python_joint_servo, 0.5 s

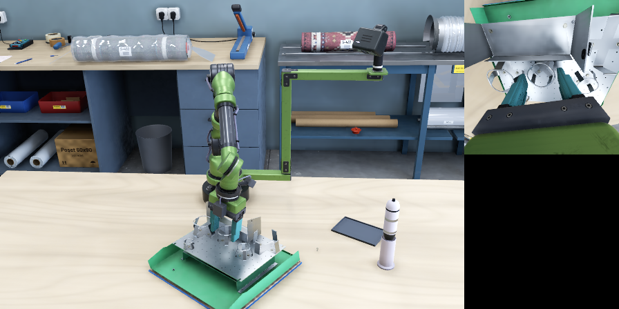R joints -12 22 -1 106 -25 67 24, 382 52 110, -6 -12 -99, 46 88 -13, 60. Camera 1553 246 907, -90 -13 -42, -12 99 -4
arm.servo_j([-0.208, 0.382, -0.017, 1.846, -0.437, 1.177, 0.424])
arm.gripper.move(0.060)

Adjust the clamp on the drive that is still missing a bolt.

arm.servo_j([-0.253, 0.419, -0.031, 1.810, -0.520, 1.247, 0.447])
